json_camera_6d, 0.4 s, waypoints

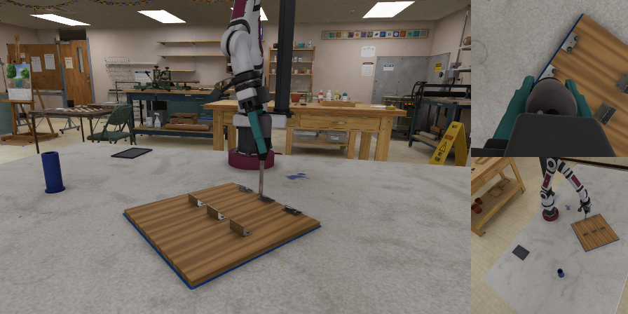R 71 -26 683, 28 95 12, -37 23 -90, 38. Camera 295, 2 -97 -26
{"arm": {"position": [0.071, -0.026, 0.683], "rotation": [0.883, -0.209, -0.420, -0.374, 0.229, -0.899], "gripper": 0.038}}

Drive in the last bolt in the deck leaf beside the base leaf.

{"arm": {"position": [0.071, -0.022, 0.684], "rotation": [0.886, -0.205, -0.416, -0.370, 0.228, -0.901], "gripper": 0.028}}
